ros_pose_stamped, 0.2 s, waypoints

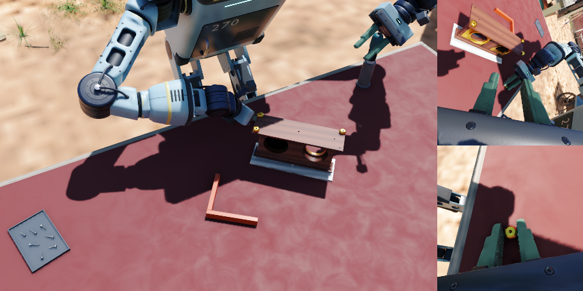R 334 -67 776, -19 68 -71, 97 26 0, 20. L 471 177 1031, 10 -85 -51, -62 -45 64, 32. Base. Camera 1165 -598 1727, -60 30 -74, 44 90 0
right_pose: {position: {x: 0.3336, y: -0.0667, z: 0.7756}, orientation: {x: -0.563, y: -0.733, z: -0.231, w: 0.304}}
right_gripper: {position: 0.0200}
left_pose: {position: {x: 0.4711, y: 0.1770, z: 1.0309}, orientation: {x: 0.828, y: -0.266, z: 0.203, w: 0.450}}
left_gripper: {position: 0.0318}
base: {forward: 0.0000, left: 0.0000, turn_left: 0.000}

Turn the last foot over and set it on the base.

right_pose: {position: {x: 0.3336, y: -0.0667, z: 0.7757}, orientation: {x: -0.563, y: -0.733, z: -0.230, w: 0.304}}
right_gripper: {position: 0.0004}
left_pose: {position: {x: 0.4713, y: 0.1764, z: 1.0307}, orientation: {x: 0.828, y: -0.266, z: 0.202, w: 0.450}}
base: {forward: 0.0000, left: -0.0004, turn_left: 0.000}
